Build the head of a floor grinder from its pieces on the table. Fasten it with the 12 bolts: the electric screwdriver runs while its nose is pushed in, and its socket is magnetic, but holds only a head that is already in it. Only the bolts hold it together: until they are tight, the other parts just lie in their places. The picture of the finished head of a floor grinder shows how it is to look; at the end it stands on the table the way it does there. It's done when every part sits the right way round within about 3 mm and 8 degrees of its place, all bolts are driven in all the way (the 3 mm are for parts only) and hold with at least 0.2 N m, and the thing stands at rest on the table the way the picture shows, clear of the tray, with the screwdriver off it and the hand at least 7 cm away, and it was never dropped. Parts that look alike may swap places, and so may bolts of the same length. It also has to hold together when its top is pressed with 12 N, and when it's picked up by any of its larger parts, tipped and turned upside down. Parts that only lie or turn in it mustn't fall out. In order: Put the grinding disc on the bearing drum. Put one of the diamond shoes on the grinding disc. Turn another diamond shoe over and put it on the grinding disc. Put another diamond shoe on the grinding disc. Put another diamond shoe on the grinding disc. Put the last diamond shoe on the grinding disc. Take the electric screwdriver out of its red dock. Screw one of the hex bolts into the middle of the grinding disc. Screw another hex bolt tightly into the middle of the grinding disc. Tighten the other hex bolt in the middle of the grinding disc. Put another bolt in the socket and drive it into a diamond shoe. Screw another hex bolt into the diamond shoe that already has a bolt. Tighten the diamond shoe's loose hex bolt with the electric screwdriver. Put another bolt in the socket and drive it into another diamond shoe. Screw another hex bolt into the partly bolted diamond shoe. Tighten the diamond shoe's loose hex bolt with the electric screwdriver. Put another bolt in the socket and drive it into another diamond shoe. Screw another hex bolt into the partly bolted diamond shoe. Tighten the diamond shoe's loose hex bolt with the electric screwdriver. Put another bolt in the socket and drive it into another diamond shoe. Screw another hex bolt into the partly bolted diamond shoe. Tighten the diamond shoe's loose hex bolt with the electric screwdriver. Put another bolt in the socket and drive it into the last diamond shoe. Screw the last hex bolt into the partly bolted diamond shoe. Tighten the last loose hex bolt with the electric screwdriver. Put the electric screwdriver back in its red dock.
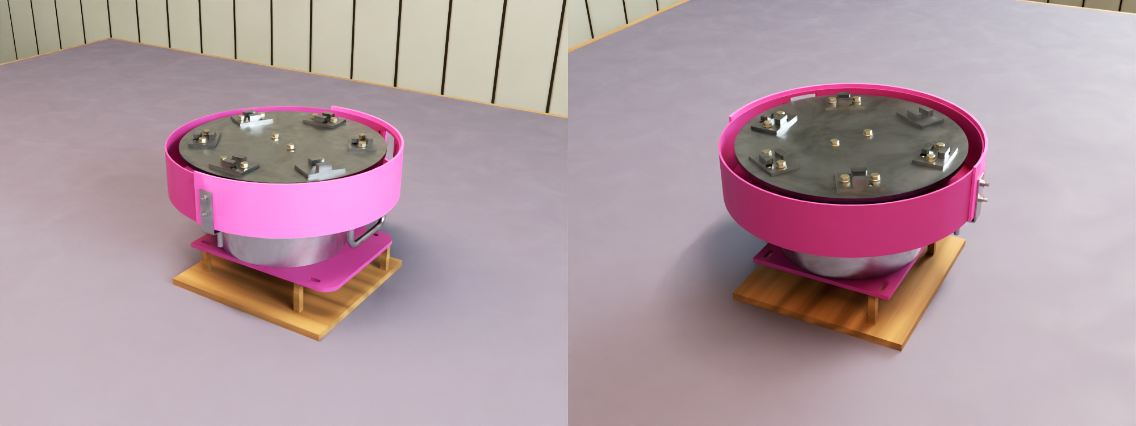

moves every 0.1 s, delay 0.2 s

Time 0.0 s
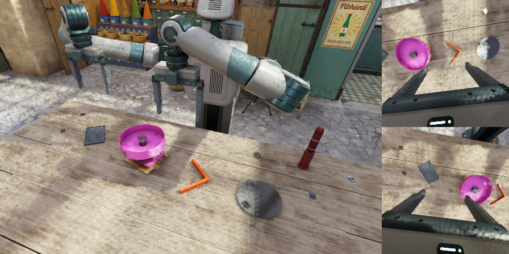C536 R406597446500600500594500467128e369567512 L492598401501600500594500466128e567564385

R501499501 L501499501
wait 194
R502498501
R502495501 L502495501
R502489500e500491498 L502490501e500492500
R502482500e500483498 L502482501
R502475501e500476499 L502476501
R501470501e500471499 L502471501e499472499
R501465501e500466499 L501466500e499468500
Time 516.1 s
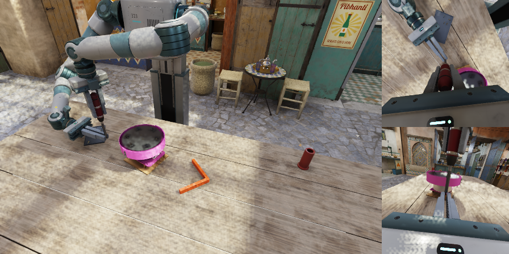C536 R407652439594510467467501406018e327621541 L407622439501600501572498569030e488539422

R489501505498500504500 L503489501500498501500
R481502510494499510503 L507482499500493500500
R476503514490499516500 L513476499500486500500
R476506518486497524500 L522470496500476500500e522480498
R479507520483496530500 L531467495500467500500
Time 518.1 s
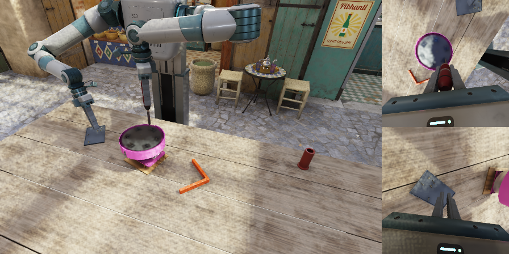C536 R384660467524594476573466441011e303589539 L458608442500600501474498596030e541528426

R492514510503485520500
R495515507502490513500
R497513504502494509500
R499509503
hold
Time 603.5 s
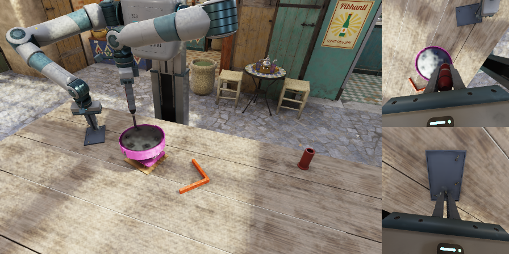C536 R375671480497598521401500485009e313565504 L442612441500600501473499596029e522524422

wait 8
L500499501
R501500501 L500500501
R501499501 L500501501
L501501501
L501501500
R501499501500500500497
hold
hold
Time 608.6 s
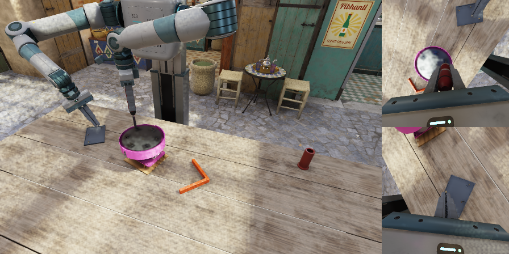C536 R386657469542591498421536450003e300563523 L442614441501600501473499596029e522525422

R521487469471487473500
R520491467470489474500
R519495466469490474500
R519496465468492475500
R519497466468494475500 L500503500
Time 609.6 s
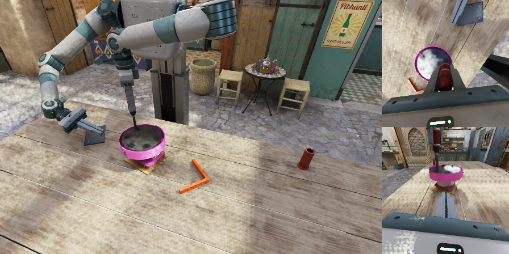C536 R402650443592525470466512407003e313606539 L442614441501600501473499596029e521525422

R511504496494500496500
hold
hold
hold
hold
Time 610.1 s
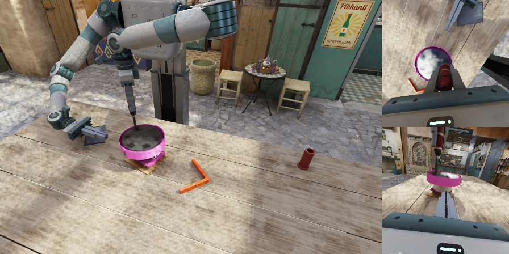C536 R407652439594510468467501406003e323616538 L442614441500600501473499596029e522525422

hold
hold
hold
hold
hold
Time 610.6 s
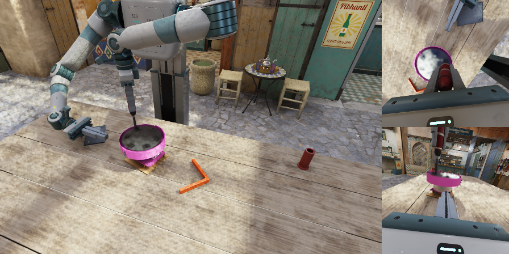C536 R408652439594510468467501405003e323616538 L442614441500600501473499596029e522525422

hold
hold
hold
hold
L501502501
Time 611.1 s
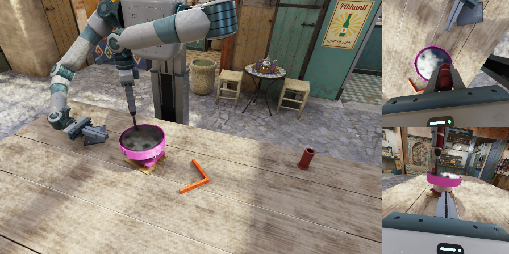C536 R408652439594510468467501405003e323616538 L442614441500600501473499596029e522525422

hold
hold
hold
hold
hold
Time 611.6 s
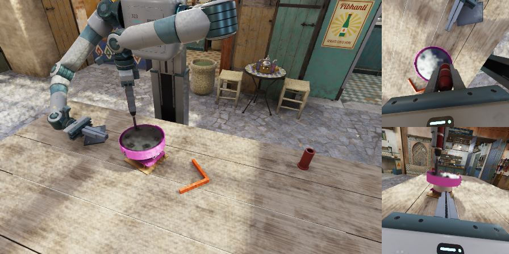C536 R408652439594510468467501405003e323616538 L442614441500600501473499596029e522525422

hold
hold
L501502501
hold
hold
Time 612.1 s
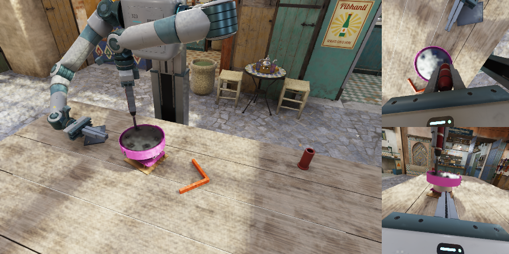C536 R408652439594510468467501405003e323616538 L442614441500600501473499596029e522525422

hold
hold
hold
hold
L500502501
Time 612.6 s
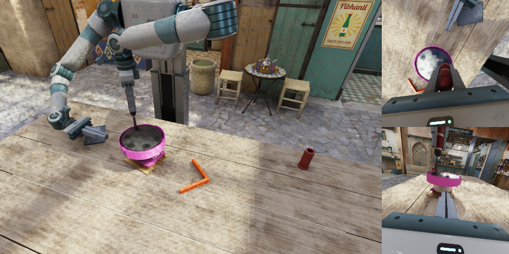C536 R408652439594510468467501405003e323616538 L442615441500600501473499596029e522525422

hold
L501503501
L501504501
hold
L501504501
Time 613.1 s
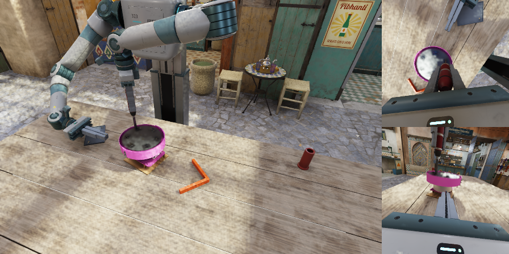C536 R408652439594510468467501405003e323616538 L442615441500600501473499596029e522525422

L501504501
hold
hold
hold
hold
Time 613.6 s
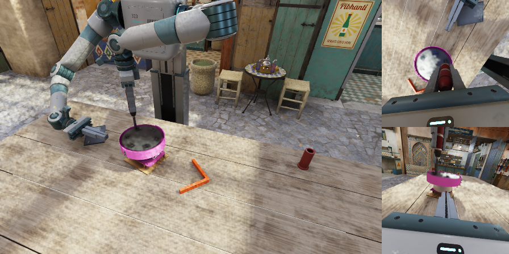C536 R408652439594510468467501405003e323616538 L442615441500600501473499596029e522526422

hold
hold
hold
hold
hold
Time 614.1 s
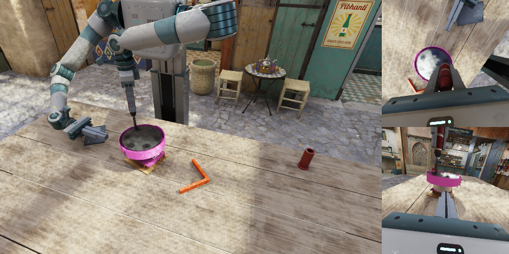C536 R408652439594510468467501405003e323616538 L442615441500600501473499596029e522526422

hold
hold
L501503501
L501501501
L501498501
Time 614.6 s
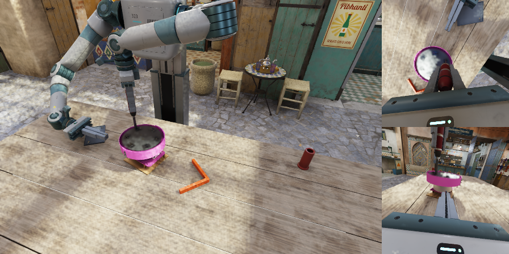C536 R408652439594510468467501405003e323616538 L442615441500600501473499596029e522526422

L501494501
L502491502
L505490503
L509489505
L512491507
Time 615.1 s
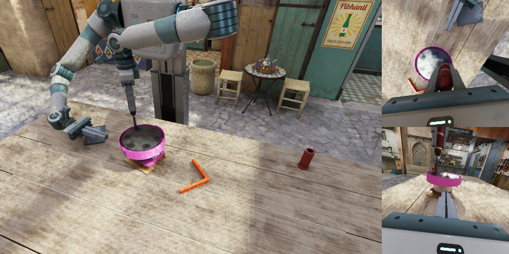C536 R407652439594510468467501406003e323617538 L442614441500600501473499596029e522525422

L512496508
L509499505
L506501503
hold
hold
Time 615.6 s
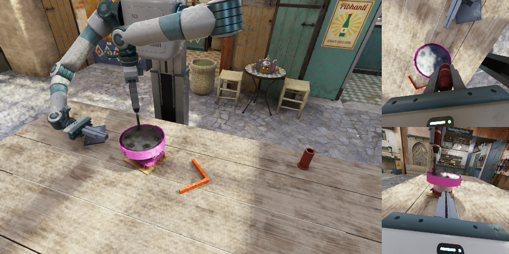C536 R408652439594510468467501405003e323616538 L446612443500600501473499596029e526524423

R501499501
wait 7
L501499501
L501501501
hold
L500502501
hold
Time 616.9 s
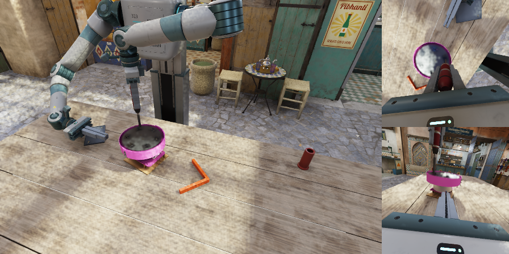C536 R408652439594510468467501405003e323616538 L446612443500600501473499596029e526524423

hold
L501500501
hold
L501500501
L501501501
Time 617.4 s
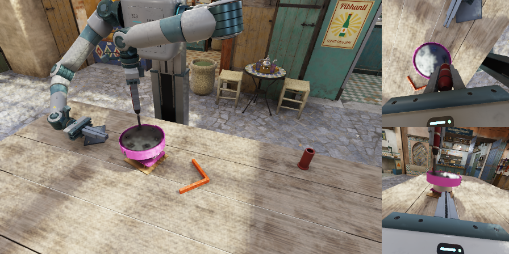C536 R408652439594510468467501405003e323616538 L446613443500600501473499596029e526525423

hold
hold
L501502501
hold
L501502501
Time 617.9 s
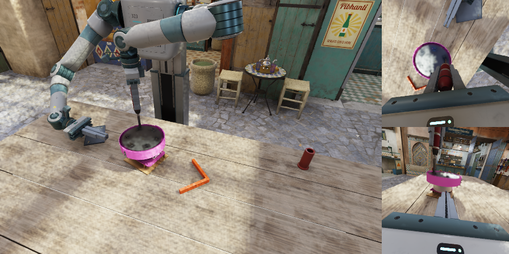C536 R408652439594510468467501405003e323616538 L446613443500600501473499596029e526525423

L501502501
L501503501
hold
L501503501
hold
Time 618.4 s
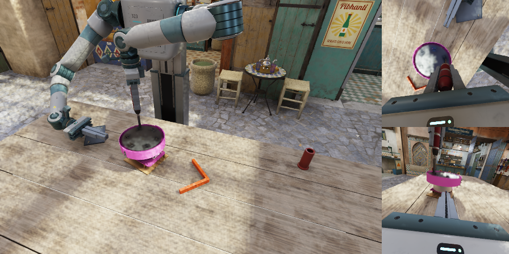C536 R408652439594510468467501405003e323616538 L446614443500600501473499596029e526525423

hold
L501502501
hold
hold
L501502501
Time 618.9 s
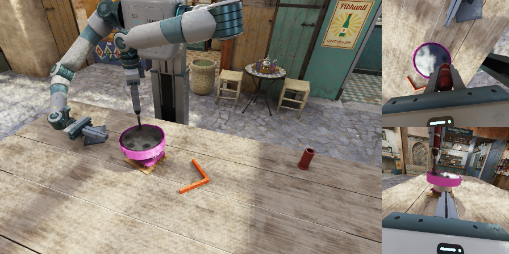C536 R408652439594510468467501405003e323616538 L446614443500600501473499596029e526526423

hold
hold
L501502501
hold
L501503501
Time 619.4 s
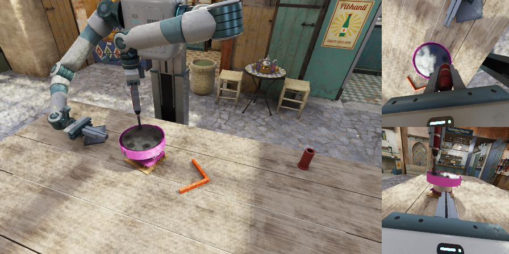C536 R408652439594510468467501405003e323616538 L446614443500600501473499596029e526526423

hold
hold
hold
L501503501
hold
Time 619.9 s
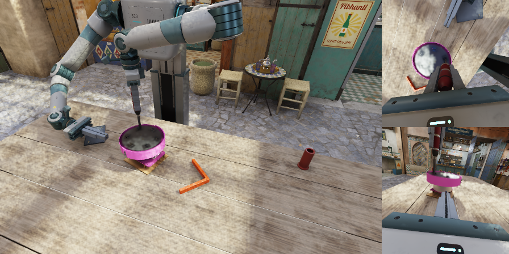C536 R408652439594510468467501405003e323616538 L446615443500600501472499596029e526526423

hold
L501503501
L501504501
hold
L501504501
hold
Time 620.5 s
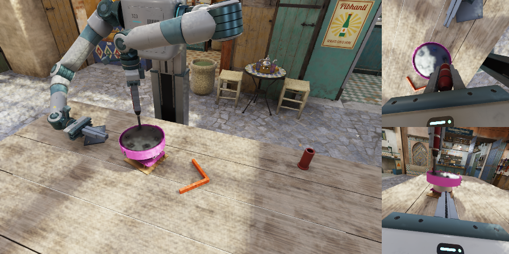C536 R408652439594510468467501405003e323616538 L446615443500600501473499596029e526526423

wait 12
L501503501
L501500501
L501496501e499496500
L500491501
L496487500500496500500
L487484498500491500500
L474482495500483500500
L462486492500474500500
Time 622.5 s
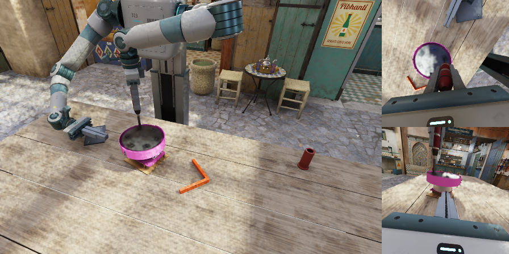C536 R408652439594510468467501405003e323616538 L446614443500600501472499596029e526525423

L452490489500466500500e454492498
L446492488499461501500
L446494491499458501500
L450494496499457501500
L457496501499457501500
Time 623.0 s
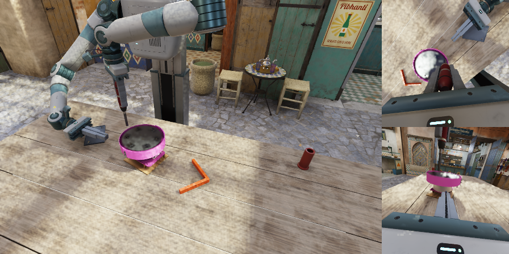C536 R408652439594510468467501406003e323616538 L431609440500600501439499580029e511521422

L462498505499458501500
L469503507499461500500e465498505
L476510507500467500500
L483517506500475500500
L491521504500484501500
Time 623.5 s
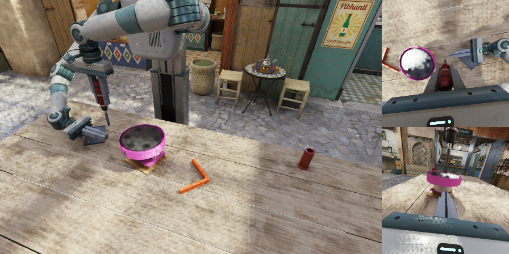C536 R408652439594510468467501405003e323616538 L412608440500600500405500531029e494519424

L496520503
L500515501
L501509501500499500500
hold
L501500501
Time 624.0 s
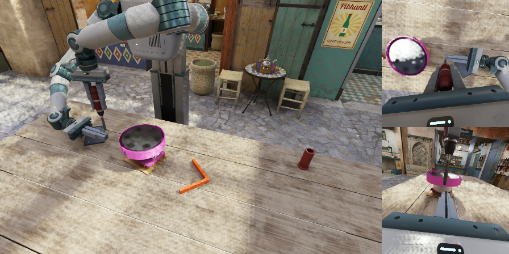C536 R408652439594510468467501406003e323617538 L408616441499600500400499508029e487523424

hold
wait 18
L501499500
L500500497
L499502494
L499503495
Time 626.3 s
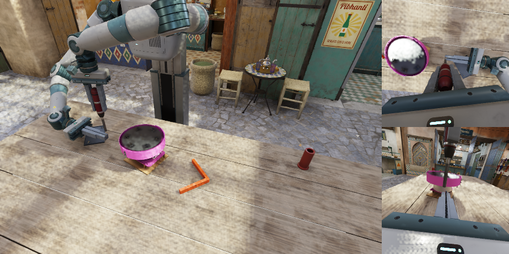C536 R408652439594510468467501405003e323617538 L408617441500600500400500508029e487524424

L500503497
L500503500
L501503501
L501503501
L501503501500502500500
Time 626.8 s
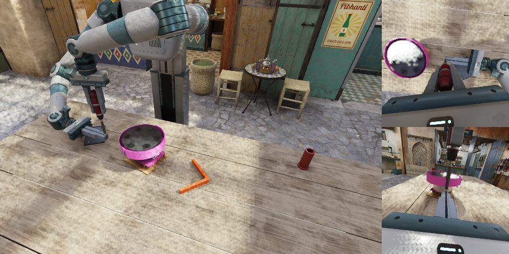C536 R407652439594510468467501405003e323617538 L407619439500600500400500508029e487525424

L501503501500513500500e498503499
L502503501500524500500
L502501501500532500500
L502501500500535500500
L502500500500536500500
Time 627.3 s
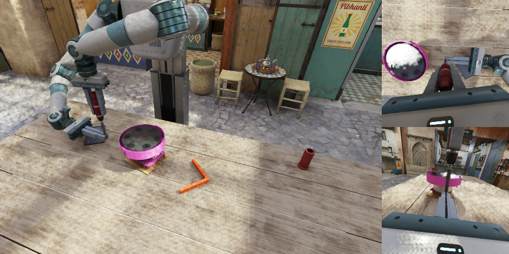C536 R407652439594510468467501405003e323616538 L407620439500600500402500519029e486526424

L502500500500536500500
L502500500500536501500
L502499500500536500500
L502498500500537501500
L502498500500537500500e500503500
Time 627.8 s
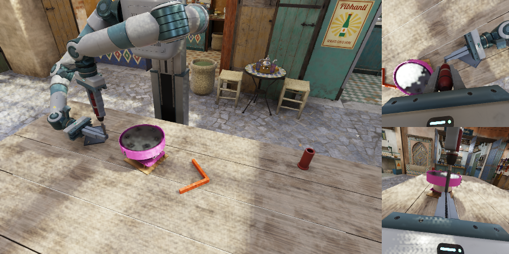C536 R407652439594510468467501405003e323616538 L407621439500600500424500565029e487528423

L502498500500537500500
L501498501500536500500
L501498501500536500500
L501498501500536500500
L501498501500536500500
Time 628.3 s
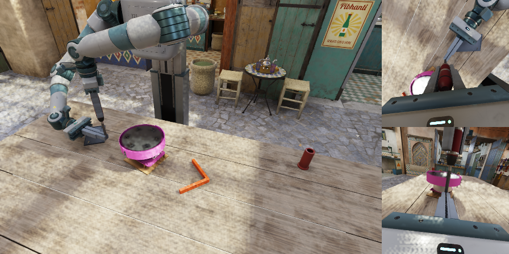C536 R408652439594510467467501406003e323616538 L407621439500600501467499594029e487530423

L501498500501536500500
L501498500501537500500e499503500
L501498501501537500500
L501498501500537500500
L501498501500536500500
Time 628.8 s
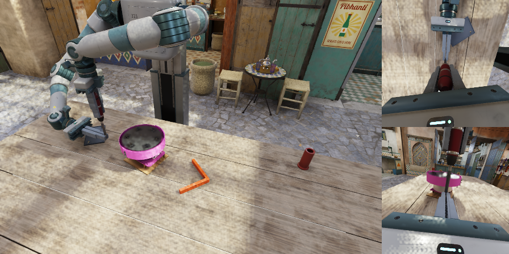C536 R408652439594510468467501405003e323616538 L407621439501600501518499598029e488531423

L501498501500536500500
L501499501500534500500
L501499501500524500500
hold
hold
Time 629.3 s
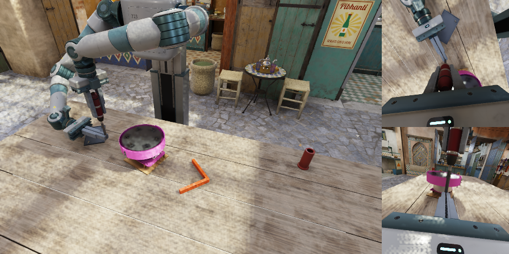C536 R408652439594510468467501405003e323617538 L407621439501600501564499577029e487532423

hold
hold
L502498501501500500500
hold
hold
hold
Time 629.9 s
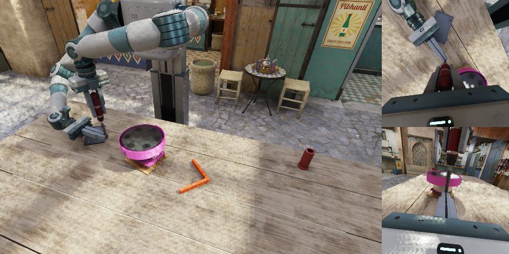C536 R408652439594510468467501405003e323617538 L407621439501600501572499569029e487533423

hold
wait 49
R501499500500500500506
L501498501
R501499501500500500504
R497500502499501502500 L501495500
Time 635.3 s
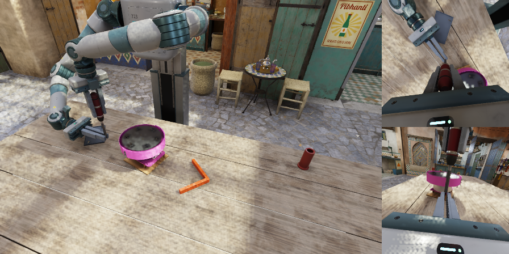C536 R407652439594510468467501405008e323617538 L407621439501600501572498569029e487533423

R490501505497501504500 L502491500499499500500
R482502507493500509500 L507484499499494500500
R476504510489500515500 L513478499500488500500
R475505510484499522500 L521472497500478500500e522480499
R479505509481498528497 L528467495500470500500
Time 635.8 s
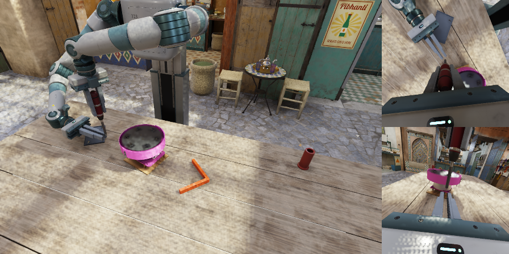C536 R404653440593514467467495406011e321615540 L408618438501600501570498571029e488532423

R483505507479496532509 L534467493500463500500
R486506505478494534500e474463497 L538471493500459500500
R487505505478492535500 L540479492500457500500
R486505505478490536497 L541486491500457500500e540485502
R486505506479489536500 L539494491500460500500
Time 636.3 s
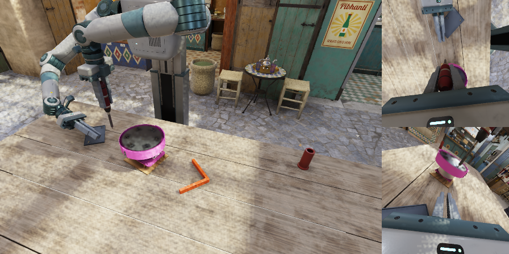C536 R396656443583542463481458411010e311604544 L420607436500600501530499595029e500523422

R486504506481487536505 L536499492500464500500
R486504506482486536500 L528505495500472500500
R485503505484485537497 L519509497500481500500
R484504504485484537500 L511510499500490499500
R483503504486483538508 L505509500
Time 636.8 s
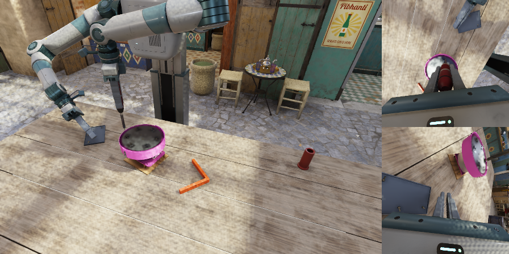C536 R389658446558571460529436429000e302587540 L434606432500600501477499597029e517519423

R483502504488482538500 L502506500
R482502505490481538500
R483501504492480538497
R484501505494479538500
R485502505496480536508 L501498501500500501500
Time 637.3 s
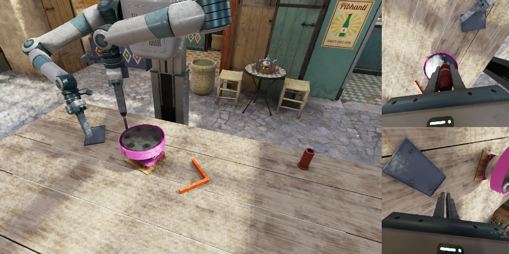C536 R382660448526587458575455452000e303583532 L435609431501600501474499596029e517521423

R487505504498482532500
R489510504500485527500
R493514503500489521500
R496514502501492515500
R498512502500495509500
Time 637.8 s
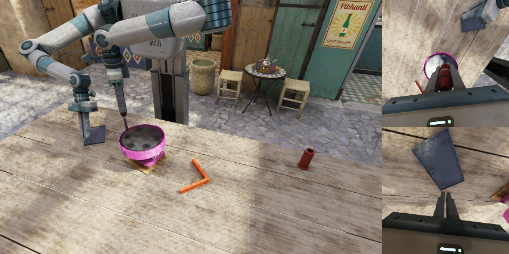C536 R377663449497591459596491475006e308583521 L435609431500600501474499596029e517521423

R499508501500497505500
hold
hold
hold
hold
